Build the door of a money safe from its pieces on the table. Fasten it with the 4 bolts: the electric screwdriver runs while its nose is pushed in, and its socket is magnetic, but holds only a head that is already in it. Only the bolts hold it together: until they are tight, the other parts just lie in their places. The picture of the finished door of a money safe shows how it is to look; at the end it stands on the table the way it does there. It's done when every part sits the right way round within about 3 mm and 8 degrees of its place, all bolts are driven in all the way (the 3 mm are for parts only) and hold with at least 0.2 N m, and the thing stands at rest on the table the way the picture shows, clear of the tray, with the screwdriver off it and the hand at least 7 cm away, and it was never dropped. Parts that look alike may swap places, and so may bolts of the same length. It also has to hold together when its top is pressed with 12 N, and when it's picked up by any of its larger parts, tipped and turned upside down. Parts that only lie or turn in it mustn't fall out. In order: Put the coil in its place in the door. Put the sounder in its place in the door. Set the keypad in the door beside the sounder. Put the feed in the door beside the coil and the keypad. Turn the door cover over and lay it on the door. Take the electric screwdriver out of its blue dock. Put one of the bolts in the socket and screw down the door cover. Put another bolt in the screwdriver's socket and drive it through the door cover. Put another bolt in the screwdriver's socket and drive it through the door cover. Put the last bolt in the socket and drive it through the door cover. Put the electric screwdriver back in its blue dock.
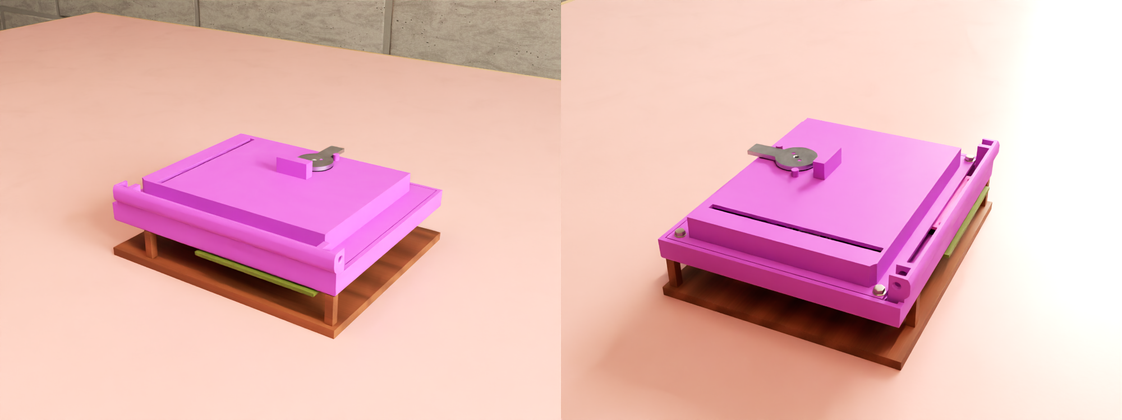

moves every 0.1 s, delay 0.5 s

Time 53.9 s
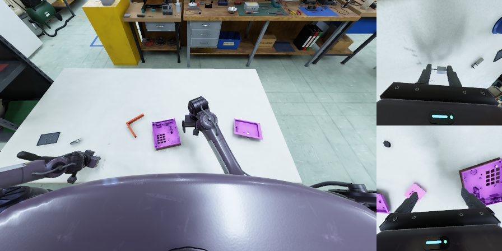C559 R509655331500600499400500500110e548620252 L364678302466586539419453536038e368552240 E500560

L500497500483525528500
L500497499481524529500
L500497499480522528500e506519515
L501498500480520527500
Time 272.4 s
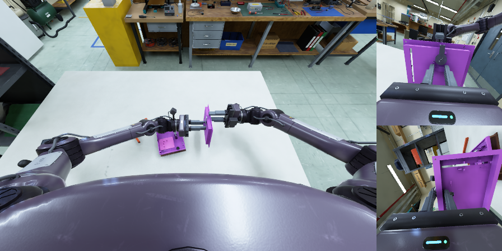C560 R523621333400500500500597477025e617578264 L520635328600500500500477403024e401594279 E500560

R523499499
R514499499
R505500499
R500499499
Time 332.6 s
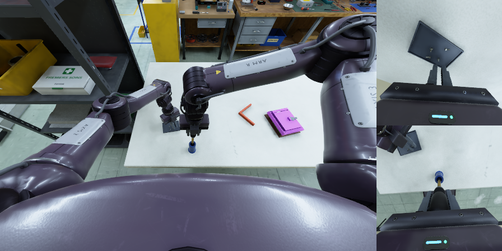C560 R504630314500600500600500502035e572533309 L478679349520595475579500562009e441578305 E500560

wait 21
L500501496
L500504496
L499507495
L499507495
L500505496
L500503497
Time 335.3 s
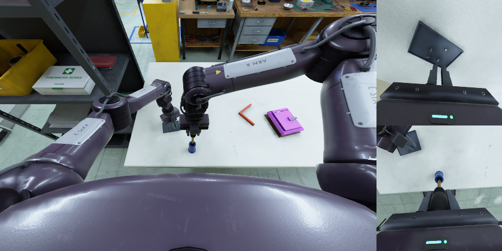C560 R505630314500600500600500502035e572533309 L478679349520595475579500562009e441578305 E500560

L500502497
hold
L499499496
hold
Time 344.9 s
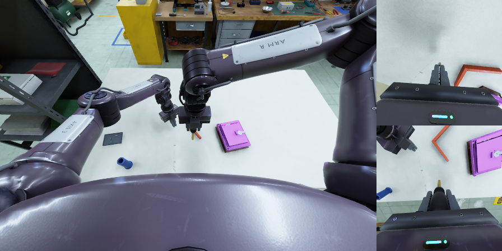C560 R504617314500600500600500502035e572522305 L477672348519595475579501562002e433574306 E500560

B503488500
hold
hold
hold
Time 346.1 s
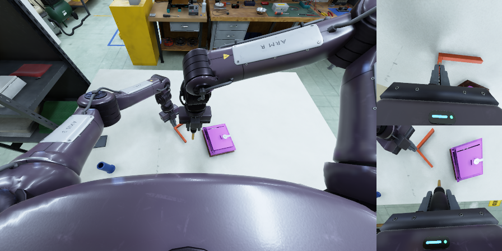C560 R505617314500600501600500502035e573522306 L477672348519595475579500562002e433574306 E500560

hold
hold
hold
hold
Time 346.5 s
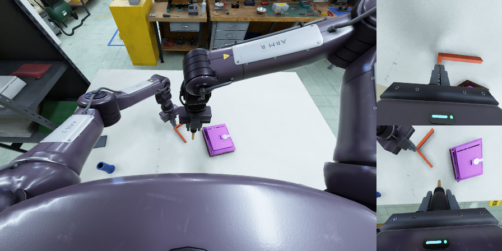C560 R505617314500600501600500502035e573522306 L477672348519595475579500562002e433574306 E500560

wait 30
R500499499500501500500 L500499498501501500500
R500499500500505500500 L502499496503503497500
R500499501500511500500 L504498493506507494500
R500500503500521500500e497495499 L507498490511514490500
R499502504500530500500 L510498487517519487500
R499502506501536500500e498504502 L512497485522523485500
R500502506500539500500 L514496483525525484500
R500502507500540500500e498505502 L516495483527525485500
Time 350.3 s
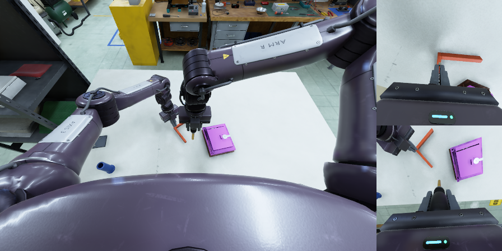C560 R504617314500600501600500496035e573523306 L478672348521595478581496559002e427574305 E500560

R500503508500541500500e496499501 L516496483529525487500
R500502508500543500500 L515496484531524490500
R500502508500544500500e499509503 L514495484532523492500
R500503507500543500500e496502501 L514495484533522494500
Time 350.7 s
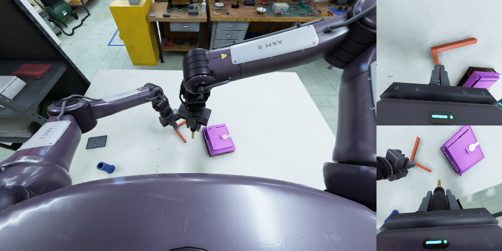C560 R505619317500600501587500451035e573524306 L483671342535593495591467526002e407576297 E500560

R500502507500542500500e496499501 L514495484535520495500
R500502507501541500500 L514495484536518497500
R500503507501541500500 L513495484535516499500
R501503508500543500500e496503501 L514496488531512500500
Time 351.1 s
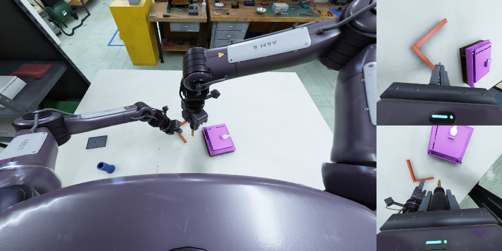C560 R504621321500600500540500408035e572526307 L489670336553583518584452474002e395577286 E500560

R501503508500543501500e495499500 L514496493525509501500
R500504507500536500500 L513497498516506501500
R500507504500527500500 L512498502508503500500
R501510502500518500500 L509499503503501500500
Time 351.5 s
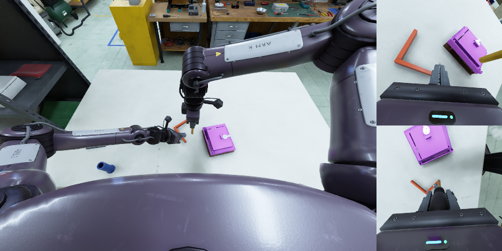C560 R504622325501600501477501403035e571528308 L495668329566564539567474430002e391581279 E500560

R501511501501511500500 L506498502
R501512500 L503498501
R500511499
R500507498500500501500 L501500499
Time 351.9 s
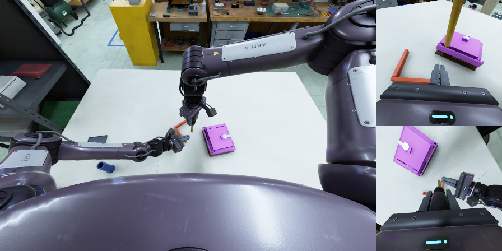C560 R503624328501600500427500431035e569529309 L500666327571550549557498418002e393585279 E500560

R501503499
hold
hold
L500499499
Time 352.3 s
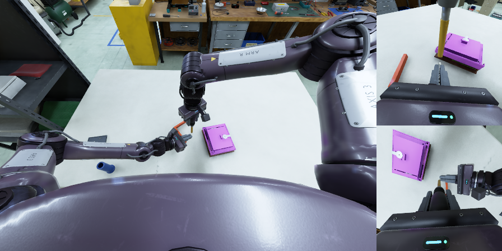C560 R503630329501600500418501443035e569533310 L502666328571550549557500418002e394586279 E500560

hold
hold
hold
hold
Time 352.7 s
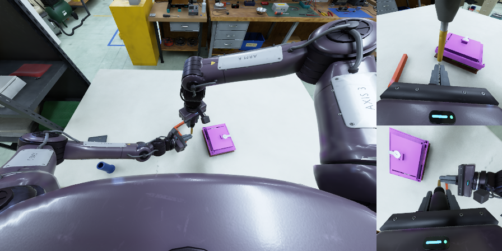C560 R503632329500600500418500443035e569534310 L502666328571550549557500418002e394586279 E500560

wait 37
R501499498
R500500498
R500501498
R500502498
R501502498
hold
hold
hold
hold
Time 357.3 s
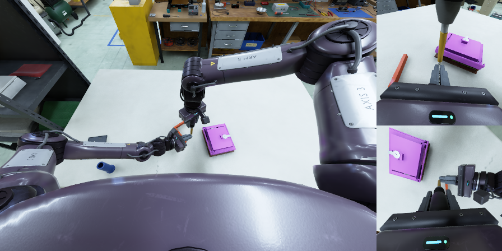C560 R503633329500600500418500443035e569535310 L502666328571550549557500418002e394586279 E500560

hold
hold
hold
hold
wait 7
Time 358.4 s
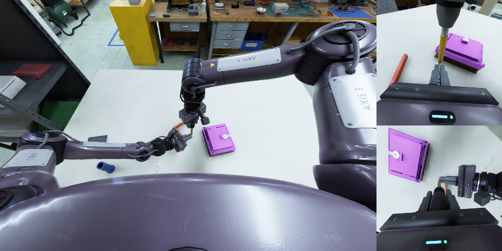C560 R503633329500600500418500443035e569535310 L502666328571550549557500418002e394586279 E500560

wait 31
R500500498e496498501
R500502498
R501502499
R501501499
R500500500 L501498499
L501498499
hold
R501500498
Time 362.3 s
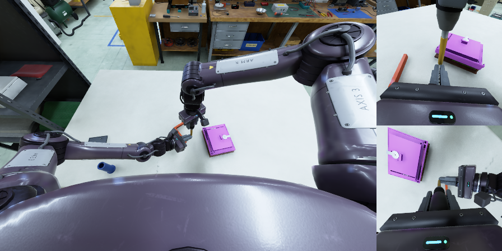C560 R503636328500600500418500443035e569536310 L502667328571550549557500418002e395586279 E500560

hold
R502500498
R502500499
R501500500
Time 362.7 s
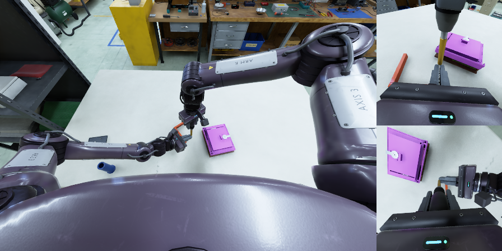C560 R503636329500600500418500443035e568536310 L502667328571550549557500418002e395586279 E500560

hold
R500500499
hold
hold
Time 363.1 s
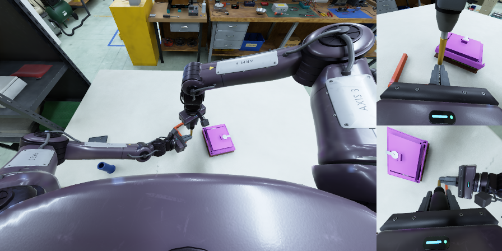C560 R503636328500600500418500443035e569536310 L502667328571550549557500418002e395586279 E500560

hold
hold
hold
hold
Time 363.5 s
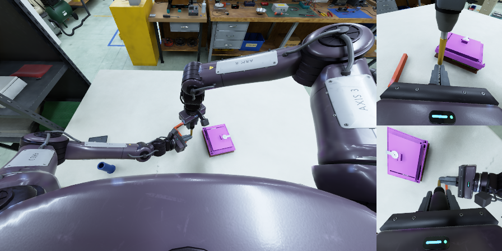C560 R503636328500600500418500443035e568536310 L502667328571550549557500418002e395586279 E500560

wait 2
R501500499500499500500
R501500499500495500500
R501500499500489500500
R501500499501481500500
R500500498501474500500
R500500498500471500500e494492499
R501500499500471500500
R501500499500471500500
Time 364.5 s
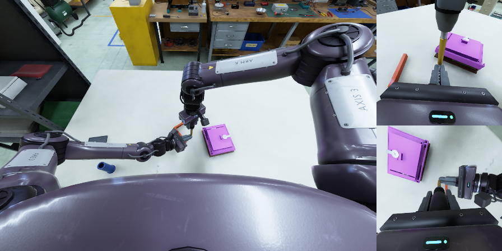C560 R503636329500600500421500438035e568536310 L502667328571550549557500418001e395586279 E500560

R501500499501471500500
R501500498501472500500e495492499
R500500499500472500500
R500499499500471501500
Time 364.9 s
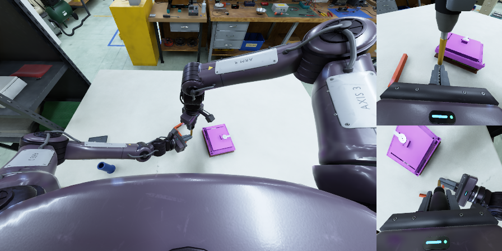C560 R503635328500600500451500413035e567532310 L502666328571550549557500418002e394586279 E500560

R500499499500473501500
R501499499500481500500
R501499499500489500500e495495499
hold
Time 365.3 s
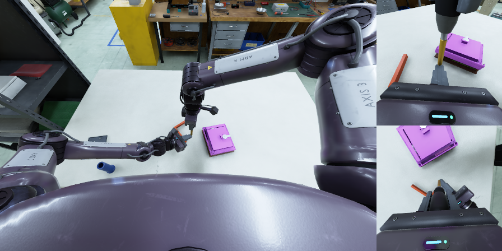C560 R503635328501600501493501400034e565528309 L502666328571550549557500418000e394586279 E500560

hold
hold
hold
hold
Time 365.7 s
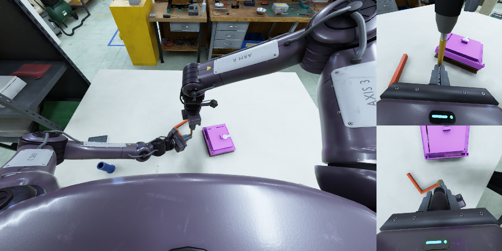C560 R503635329500600500525500403034e564527309 L502666328571550549557500418002e394586279 E500560

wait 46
L501499499501500500515
L501499499501500500508
L501499499500500500500
hold
hold
L500500499
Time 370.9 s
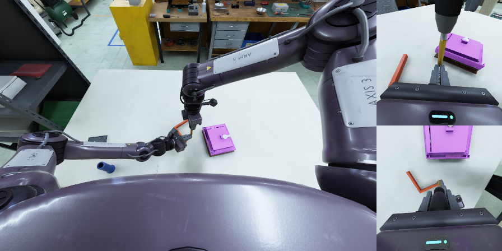C560 R503635329500600500529500404034e563526309 L502666328571550549557500418002e394586279 E500560

hold
hold
hold
hold
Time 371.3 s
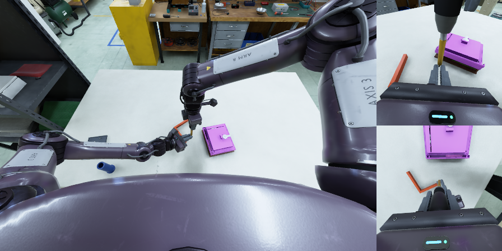C560 R503635329500600500529500404034e563526309 L503666328571550550557500418012e394586279 E500560

hold
hold
hold
hold
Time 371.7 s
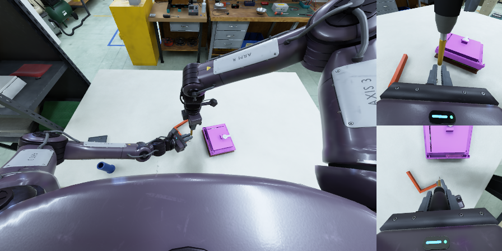C560 R503635329500600500529500404034e563526309 L502666328571550550557500418009e394586279 E500560

R501497499
R501494499
R502492499 L502499499
R504490501500502500500 L505498498
R508490505500506500500 L511496497501500499500
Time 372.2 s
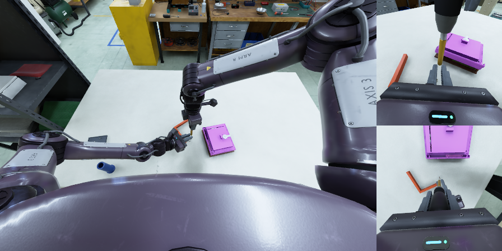C560 R503635329500600500529500404034e563526309 L502666328571550550557500418009e394586279 E500560

R515493510500510500500 L521494496
R523499515500516500500 L531492495501500498500
R532504522500522500500 L538491493502500498500e522512511
R536507525500524500500 L540492494502500498500
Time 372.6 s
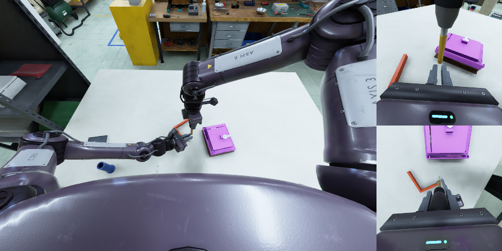C560 R504633329500600500528500404034e565524308 L503666328571550550557500418009e395586279 E500560

R533508524501523500500 L538495497502500498500
R526509519501519499500e509508500 L531500499
R517510512500513499500 L522504503501500499500
R508511506500507500500 L515506506
